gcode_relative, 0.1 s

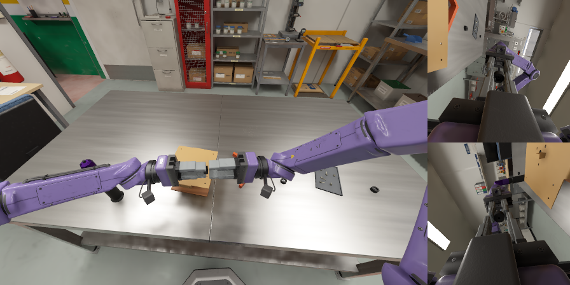R 399 -14 205, -1 100 0, 0 0 -100, 36. L 399 18 205, 0 -100 0, 0 0 100, 24. Base. Head -3 45. Camera 132 -4 587, 71 -3 -71, -5 -100 0

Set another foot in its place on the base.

T1 G91 G1 X2.0 Y-16.7 Z-4.9 A-3.0 B-0.1 C0.2 S35.6
T2 G91 G1 X-6.5 Y10.4 Z0.8 A1.5 B-0.1 C0.0 S0.5
